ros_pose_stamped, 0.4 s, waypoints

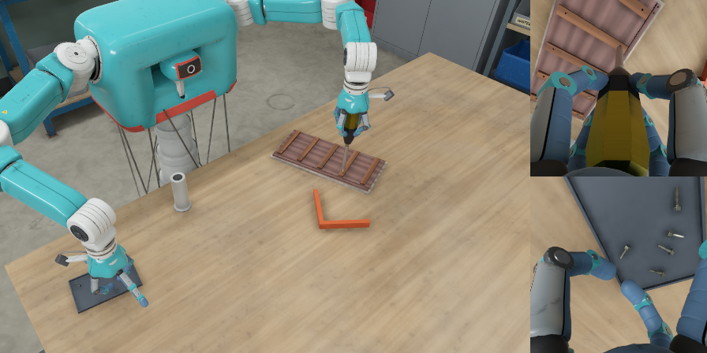R 493 -456 30, 0 0 -100, -22 98 0, 12, tips 0 -13 111, 96 0 109, 0 13 111, -96 0 109. L 569 224 174, 1 0 -100, 100 8 1, 26, tips 0 21 120, 21 0 121, 0 -19 120, -19 0 120. Base. Camera 1157 -585 903, -55 48 -68, 66 75 0
right_pose: {position: {x: 0.4931, y: -0.4556, z: 0.0303}, orientation: {x: -0.111, y: 0.994, z: -0.002, w: 0.000}}
right_gripper: {position: 0.0118}
right_thumb: {thumb_x: 0.0000, thumb_y: -0.0127, thumb_z: 0.1112}
right_index: {index_x: 0.0963, index_y: 0.0000, index_z: 0.1085}
right_middle: {middle_x: 0.0000, middle_y: 0.0125, middle_z: 0.1109}
right_ring: {ring_x: -0.0959, ring_y: 0.0000, ring_z: 0.1087}
left_pose: {position: {x: 0.5695, y: 0.2238, z: 0.1739}, orientation: {x: 0.676, y: 0.737, z: 0.001, w: 0.003}}
left_gripper: {position: 0.0265}
left_thumb: {thumb_x: 0.0000, thumb_y: 0.0213, thumb_z: 0.1204}
left_index: {index_x: 0.0210, index_y: 0.0000, index_z: 0.1214}
left_middle: {middle_x: 0.0000, middle_y: -0.0186, middle_z: 0.1203}
left_ring: {ring_x: -0.0187, ring_y: 0.0000, ring_z: 0.1204}
base: {forward: 0.0000, left: 0.0000, turn_left: 0.000}

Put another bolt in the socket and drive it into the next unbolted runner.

right_pose: {position: {x: 0.4930, y: -0.4557, z: 0.0304}, orientation: {x: -0.111, y: 0.994, z: -0.002, w: 0.000}}
right_gripper: {position: 0.0120}
right_thumb: {thumb_x: 0.0000, thumb_y: -0.0128, thumb_z: 0.1113}
right_index: {index_x: 0.0959, index_y: 0.0000, index_z: 0.1089}
right_middle: {middle_x: 0.0000, middle_y: 0.0126, middle_z: 0.1109}
right_ring: {ring_x: -0.0962, ring_y: 0.0000, ring_z: 0.1085}
left_pose: {position: {x: 0.5710, y: 0.2241, z: 0.1717}, orientation: {x: 0.677, y: 0.736, z: -0.003, w: 0.007}}
left_gripper: {position: 0.0116}
left_thumb: {thumb_x: 0.0010, thumb_y: -0.0037, thumb_z: 0.1045}
left_index: {index_x: -0.0180, index_y: 0.0050, index_z: 0.0894}
left_middle: {middle_x: 0.0050, middle_y: 0.0134, middle_z: 0.0962}
left_ring: {ring_x: 0.0143, ring_y: 0.0050, ring_z: 0.0953}
base: {forward: -0.0005, left: 0.0000, turn_left: 0.000}
